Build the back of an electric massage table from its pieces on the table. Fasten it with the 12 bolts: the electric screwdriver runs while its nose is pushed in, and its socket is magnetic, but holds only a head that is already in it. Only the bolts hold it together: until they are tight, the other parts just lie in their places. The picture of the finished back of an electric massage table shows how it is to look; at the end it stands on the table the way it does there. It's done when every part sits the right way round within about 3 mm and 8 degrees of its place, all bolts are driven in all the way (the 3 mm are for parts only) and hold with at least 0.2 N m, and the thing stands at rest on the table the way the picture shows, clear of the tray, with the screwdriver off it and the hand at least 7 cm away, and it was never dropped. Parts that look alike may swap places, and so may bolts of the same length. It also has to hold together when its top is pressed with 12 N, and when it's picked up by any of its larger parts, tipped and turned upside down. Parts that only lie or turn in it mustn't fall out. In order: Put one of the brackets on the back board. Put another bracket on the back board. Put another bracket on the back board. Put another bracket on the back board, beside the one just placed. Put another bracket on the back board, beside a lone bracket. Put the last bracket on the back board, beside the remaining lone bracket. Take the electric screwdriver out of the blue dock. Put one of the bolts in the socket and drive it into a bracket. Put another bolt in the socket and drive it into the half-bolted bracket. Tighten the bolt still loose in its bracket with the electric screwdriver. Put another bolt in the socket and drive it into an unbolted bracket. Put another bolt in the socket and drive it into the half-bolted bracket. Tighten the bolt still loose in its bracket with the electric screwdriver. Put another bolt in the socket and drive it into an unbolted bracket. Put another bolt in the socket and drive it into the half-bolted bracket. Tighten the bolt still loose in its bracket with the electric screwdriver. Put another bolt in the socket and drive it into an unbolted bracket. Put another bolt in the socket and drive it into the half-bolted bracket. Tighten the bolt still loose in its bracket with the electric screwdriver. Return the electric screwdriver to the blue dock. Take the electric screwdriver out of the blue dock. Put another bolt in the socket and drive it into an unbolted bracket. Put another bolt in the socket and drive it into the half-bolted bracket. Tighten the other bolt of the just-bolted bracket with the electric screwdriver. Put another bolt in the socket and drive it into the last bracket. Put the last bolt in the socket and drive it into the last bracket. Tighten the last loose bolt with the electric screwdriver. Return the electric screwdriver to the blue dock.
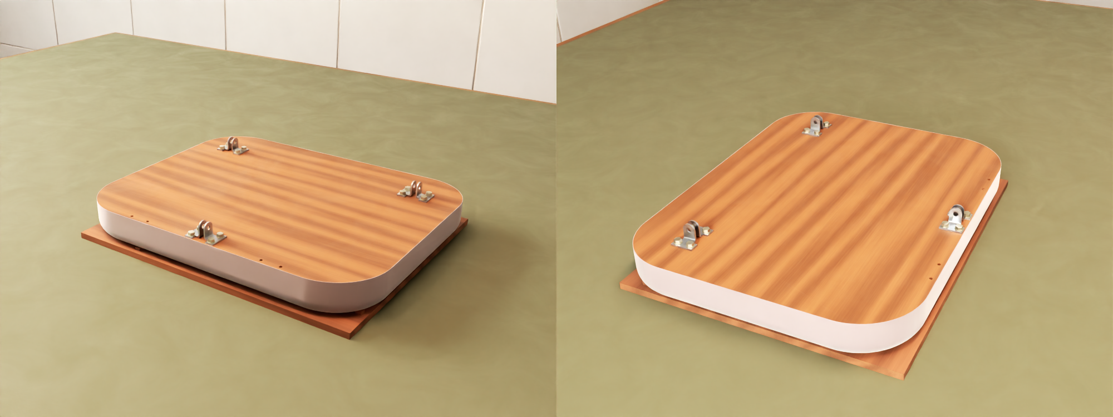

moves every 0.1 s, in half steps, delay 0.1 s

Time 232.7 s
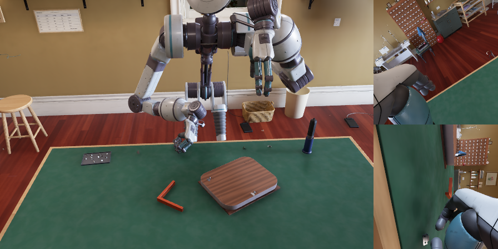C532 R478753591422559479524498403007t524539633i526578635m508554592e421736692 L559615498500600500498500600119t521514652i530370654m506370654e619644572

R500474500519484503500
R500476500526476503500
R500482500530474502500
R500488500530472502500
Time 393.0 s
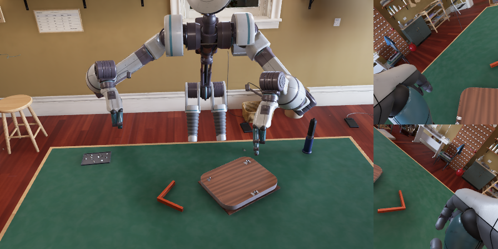C532 R421686547501600500523500403009t524537633i526579635m509554593e374690661 L571693516502600500533499594085t521514652i522371653m508446593e645696608

L505586565500516500500e531544576
L504580567502514499500
L502576568502514499500
L502568568501514502500
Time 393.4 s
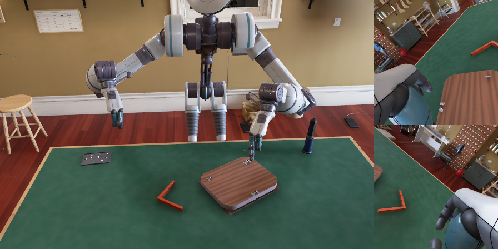C532 R421686547501600500523500403009t524537633i526579635m509554593e374690661 L572712531503600500544499590085t521514652i522371653m508446593e654706628

L500564568501516502500e526522574
L500556568502514501500
L498552567502514499500
L497548563501512502500
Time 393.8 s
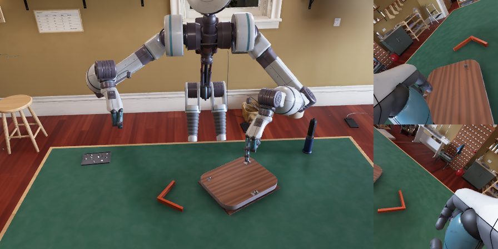C532 R421686547501600500523500403009t524537633i526579635m509554593e374690661 L572724545502600500553499585085t521514652i522371653m508446593e660710642

L496542559501512502500
L497534557502512501500e516506552
L495530551502510501500
L496526547501508502500
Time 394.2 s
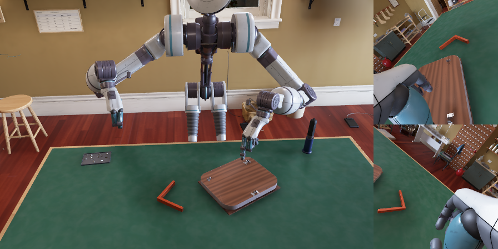C532 R421686547501600500523500403009t524537633i526579635m509554593e374690661 L571731555501600500560500580085t521514652i522371653m508446593e663711651

L497522540501508502500
L497516534501506502500
L497512528500506500500
L498510521500504500500
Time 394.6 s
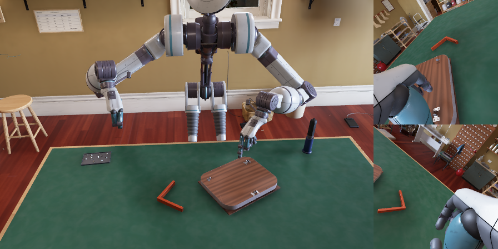C532 R421686547501600500523500403009t524537633i526579635m509554593e374690661 L570735563500600499563500577085t521514652i522371653m508446593e666710659

L498508515
hold
hold
hold
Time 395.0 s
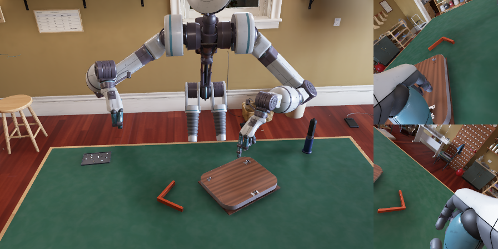C532 R421686547501600500523500403009t524537633i526579635m509554593e374690661 L570736566500600499564500576085t521514652i522371653m508446593e667710661

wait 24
Lt500499500i500508502
L502498508502496499500t500495501i500512502
L506494515503490497500t500492501i500513501
L512496530505478495500t500491501i500511500
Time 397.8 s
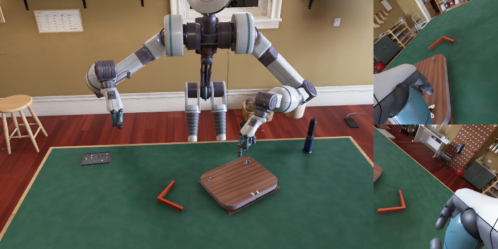C532 R421686547501600500523500403009t524537633i526579635m509554593e374690661 L571736567500600500563499578077t522510653i522381654m508446593e667710662

L517502545505468495500t500490500i500510500
L521512563505458495500t500490500i500510499
L526520572503452495500t500489500i500511493
L526532574499448496500t499489500i501511488
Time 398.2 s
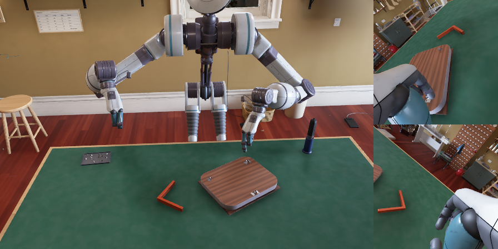C532 R421686547501600500523500403009t524537633i526579635m509554593e374690661 L574737577503600504542495590057t522497653i522395654m508446593e667711669

L525540570496448499500t500490497i502509484e480528607
L523544560492454502500t501490491i503508488
L518544549490462503500t502489483i502509493
L511538532492472500500t502491483i501510498
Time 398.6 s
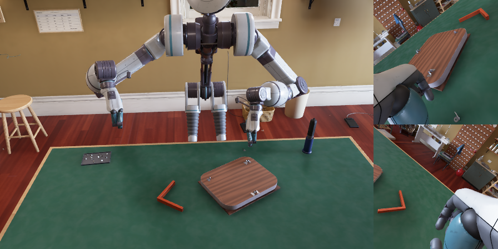C532 R421686547501600500523500403009t524537633i526579635m509554593e374690661 L579744590500600501510499600035t523483647i525409636m508446593e665716689

L505530519494480500500t501492489i501510500
L504518507t500492496i501510500
Lt500491499i501510500
L500500500500500500500t500493500i500505500
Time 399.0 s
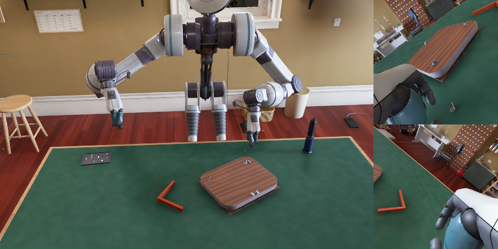C532 R421686547501600500523500403009t524537633i526579635m509554593e374690661 L581749593500600498498502600015t524470633i526423635m508446593e661718701

Lt501493500i501505500
Lt500492500
Lt500491500
Lt500502499
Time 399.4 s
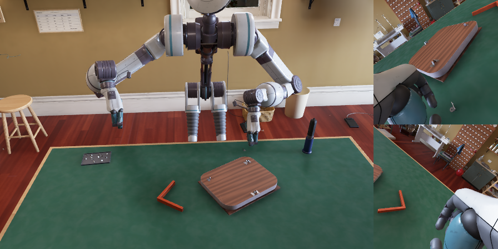C532 R421686547501600500523500403009t524537633i526579635m509554593e374690661 L581749593500600498498502600005t524462634i527428635m508446593e661718701

Lt501498498i501506498m500500497
Lt501493496i502511495m500501496
Lt501486494i502514492m500501496
Li501508495m500500496
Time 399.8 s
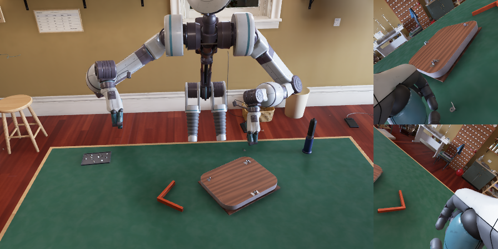C532 R421686547501600500523500403009t524537633i526579635m509554593e374690661 L581749593500600498498502600000t525454630i529438631m508447589e660718701

Lt499501504i498491505m500500503
Lt499501504m500500503
hold
Lm500499502
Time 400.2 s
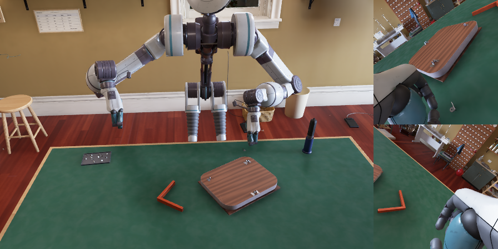C532 R421686547501600500523500403009t524537633i526579635m509554593e374690661 L581749593500600498498502600000t524454633i527430635m508446591e660718701

Li500499500
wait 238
L498502499
L493504496
L486508494
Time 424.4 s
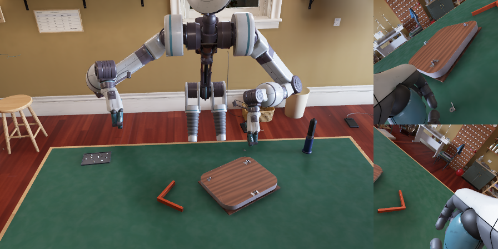C532 R421686547501600500523500403009t524537633i526579635m509554593e374690661 L580750593500600498498502600000t524455633i527428636m508446593e660719701

L483512492
L483516492500498500500
L484520494
L486522495
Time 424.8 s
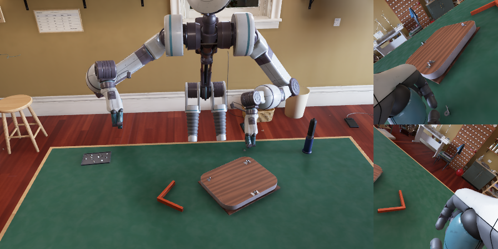C532 R421686547501600500523500403009t524537633i526579635m509554593e374690661 L577752591500600498497502600000t524455633i527428636m508446593e657722700

L491522496
L493518498
L492514500
L487508499
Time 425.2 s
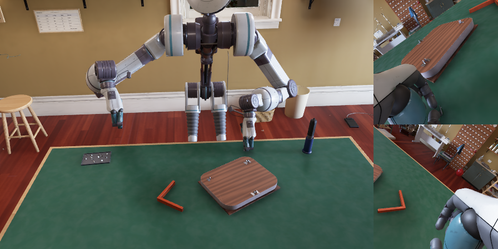C532 R421686547501600500523500403009t524537633i526579635m509554593e374690661 L575757591500600498497502600000t524455633i527428636m508446593e653724700

L484500500
L481492499
L484484500498500499500t500502500i500498500
L492482502496502495500t500506500i499495500
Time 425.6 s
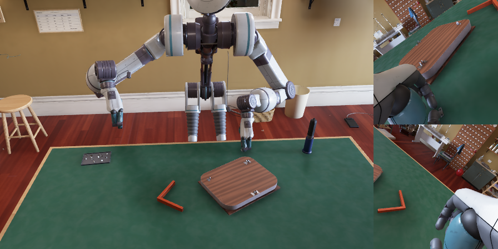C532 R421686547501600500523500403009t524537633i526579635m509554593e374690661 L571755591500600497497503600000t524455633i527428636m508446593e650727699

L504484507495504491500t500507500i499493500
L513488509494506487500
L519492509494506485500t500503500
L519496507494506487500
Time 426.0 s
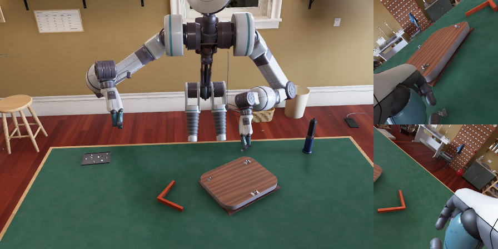C532 R421686547501600500523500403009t524537633i526579635m509554593e374690661 L573753592507600494500506600007t524461633i526422636m508446593e651726699

L514500506495504491500
hold
hold
hold
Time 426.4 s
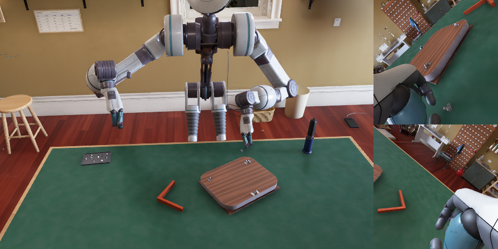C532 R421686547501600500523500403009t524537633i526579635m509554593e374690661 L576753593512599491503509600008t524462633i526421636m508446593e654724701

hold
Le408552567
hold
hold
hold
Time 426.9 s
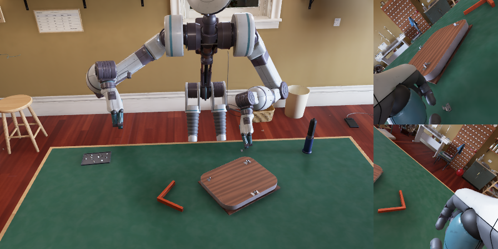C532 R421686547501600500523500403009t524537633i526579635m509554593e374690661 L576753593512599491503509600009t524462633i526421636m508446593e643730708

hold
hold
L500500500
hold
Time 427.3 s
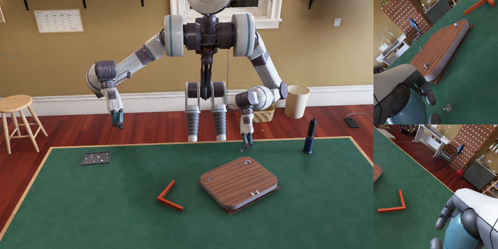C532 R421686547501600500523500403009t524537633i526579635m509554593e374690661 L576753593512599491503509600009t524462633i526421636m508446593e643730709

hold
hold
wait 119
L498502499
L493504496
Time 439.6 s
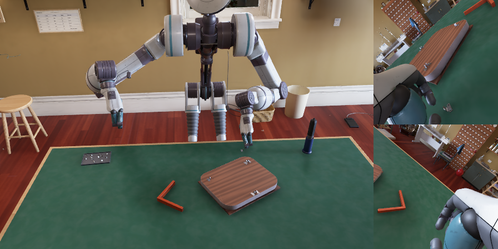C532 R421686547501600500523500403009t524537633i526579635m509554593e374690661 L576753593512599491503509600009t524462633i526421636m508446593e643730709

L488506493
L485510492502502499500
L485516492
L490518494
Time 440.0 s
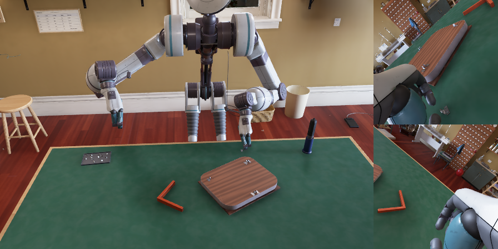C532 R421686547501600500523500403009t524537633i526579635m509554593e374690661 L573754591512599491504508600009t524462633i526421636m508446593e640732707

L493516498
L496514499
L498510499
L500506500t500495500i500504500
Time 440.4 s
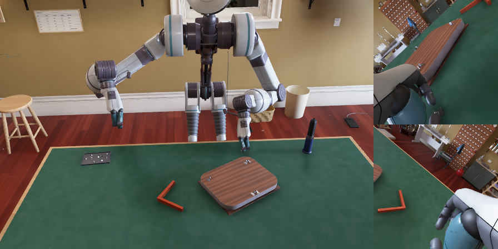C532 R421686547501600500523500403009t524537633i526579635m509554593e374690661 L572758591512599492504508600009t524462633i526421636m508446593e639733707

Lt500493500i500505500
Li501505500
Li501505500
Lt500498500i501505500
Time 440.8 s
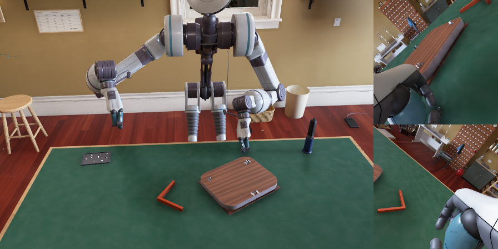C532 R421686547501600500523500403009t524537633i526579635m509554593e374690661 L572758591512599491504508600000t524456633i527426636m508446593e639733707

Lt500498500i500505500
Lt500497500i500505500
Lt500500499i500501499
Lt501498498i501503498m500500498
